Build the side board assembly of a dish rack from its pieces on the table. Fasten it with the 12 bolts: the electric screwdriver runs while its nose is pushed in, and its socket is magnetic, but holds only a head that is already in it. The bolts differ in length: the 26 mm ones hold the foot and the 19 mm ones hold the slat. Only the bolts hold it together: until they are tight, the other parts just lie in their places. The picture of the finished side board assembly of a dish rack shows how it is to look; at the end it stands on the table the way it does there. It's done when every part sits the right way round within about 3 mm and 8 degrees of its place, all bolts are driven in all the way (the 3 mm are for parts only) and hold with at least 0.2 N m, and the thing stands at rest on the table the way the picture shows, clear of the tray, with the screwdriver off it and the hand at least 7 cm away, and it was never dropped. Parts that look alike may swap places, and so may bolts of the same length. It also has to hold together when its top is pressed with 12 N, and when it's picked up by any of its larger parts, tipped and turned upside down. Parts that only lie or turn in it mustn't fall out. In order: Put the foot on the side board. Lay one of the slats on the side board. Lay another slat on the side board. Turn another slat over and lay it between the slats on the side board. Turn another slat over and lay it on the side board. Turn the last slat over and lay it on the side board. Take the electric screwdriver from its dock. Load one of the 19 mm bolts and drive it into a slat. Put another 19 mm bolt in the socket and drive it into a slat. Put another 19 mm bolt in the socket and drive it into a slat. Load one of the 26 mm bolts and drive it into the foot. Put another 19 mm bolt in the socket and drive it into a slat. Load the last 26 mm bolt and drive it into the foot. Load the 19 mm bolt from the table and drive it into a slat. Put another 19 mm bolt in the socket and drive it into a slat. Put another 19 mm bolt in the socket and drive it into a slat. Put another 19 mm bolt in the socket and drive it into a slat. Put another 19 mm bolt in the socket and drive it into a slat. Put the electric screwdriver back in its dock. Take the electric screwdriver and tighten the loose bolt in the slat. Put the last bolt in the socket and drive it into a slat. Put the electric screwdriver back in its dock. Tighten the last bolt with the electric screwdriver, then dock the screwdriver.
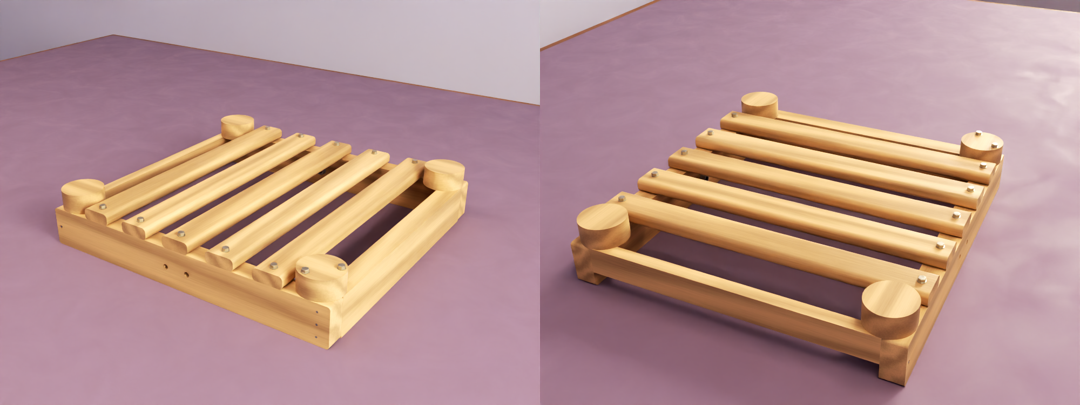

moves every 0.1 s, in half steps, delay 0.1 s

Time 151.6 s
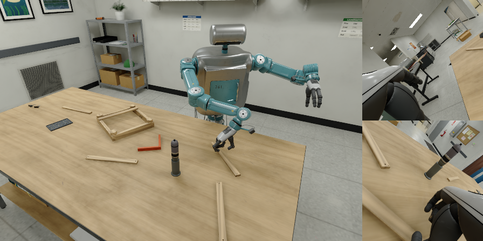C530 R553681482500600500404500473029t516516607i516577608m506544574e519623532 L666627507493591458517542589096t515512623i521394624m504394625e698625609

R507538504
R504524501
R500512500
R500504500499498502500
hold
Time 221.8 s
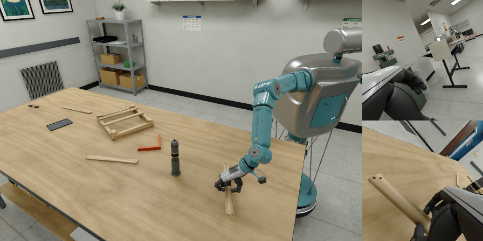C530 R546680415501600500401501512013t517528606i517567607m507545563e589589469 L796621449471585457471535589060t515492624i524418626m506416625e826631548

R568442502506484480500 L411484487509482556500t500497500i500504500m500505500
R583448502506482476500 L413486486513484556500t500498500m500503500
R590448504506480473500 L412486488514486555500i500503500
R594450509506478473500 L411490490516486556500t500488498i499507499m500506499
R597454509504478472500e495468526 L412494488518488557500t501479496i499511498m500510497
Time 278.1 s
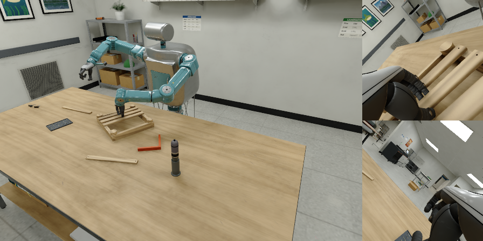C530 R331627621486591460471458414027t516517606i517576608m507543574e355583732 L393680590497600504557505418025t515473624i524433625m506433625e476633571

hold
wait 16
Lt500495499i500503499m500503499
L500500500t500498500i500501500m500501500
Lt500501500i500499500m500499500
Lt500501500i500499500m500498500
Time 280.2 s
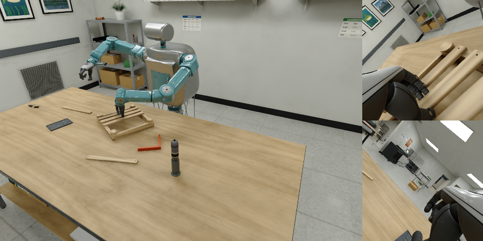C530 R331627621486591460471458414027t516517606i517576608m507543574e355583732 L393680590497600504557505418026t515474624i524432625m507432625e476633571

Lt500502500i500498500m500498500
L500500500
hold
L500498500
L500494500m500499500
L500488500m500499500
L499482502t500501500i500499500m500499500
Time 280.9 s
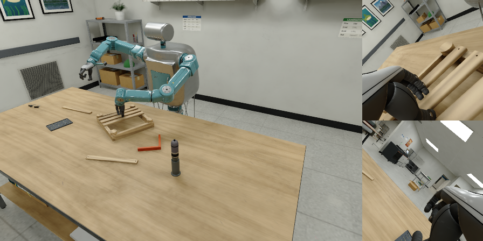C530 R331627621486591460471458414027t516517606i517576608m507543574e355583732 L393679590497600504557505418030t515475624i524430625m507430625e476633571

L500476500m500499500
L499470502t500503500i500498500m500498500
L497466515t500507500i500494500m500494500e497480493
L492466531
L488472544
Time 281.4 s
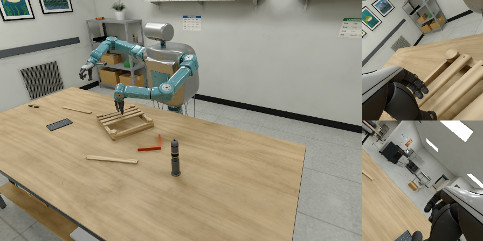C530 R331627621486591460471458414027t516517606i517576608m507543574e355583732 L392671592497600504557505418039t515480624i524426626m507426625e475630569

L483478551
L485486545
L490492529
L496498514
hold
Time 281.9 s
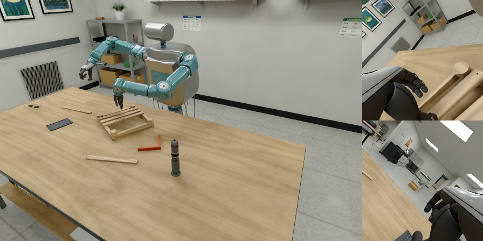C530 R331627621486591460471458414027t516517606i517576608m507543574e355583732 L389667602497600504557505418044t515483624i524424626m507424625e472628571

hold
hold
L500500500
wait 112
R500500500497500498500 L504496493500496500500
R499500502491502492500 L512490486499492502500
R495502504483506486500 L523482472498484503500
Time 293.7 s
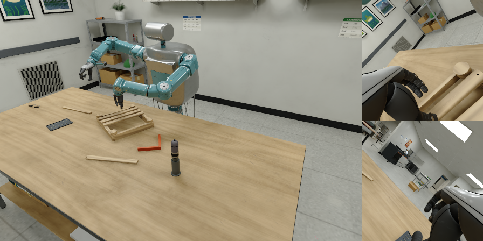C530 R331627621487590458470456415027t516517606i517576608m507543574e355583732 L390667602497600504558505419044t515483624i524424626m507424625e472628571

R493504507474508478500t500499500i500501500 L535472458497476505500
R491504506465510473500 L546464444497470508500
R490504505460512469500 L555458438497464508500
R491506506465512473500 L551464445498468506500
R490506508474508481500 L536472456498476506500e556486472
